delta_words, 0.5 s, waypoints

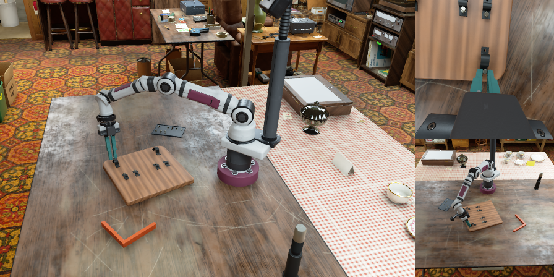R -369 888 1283, 10 96 -26, -86 -5 -51, 8. Camera 932, 2 52 85, 100 -3 0

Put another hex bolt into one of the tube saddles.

R right 2 down 2 close 8
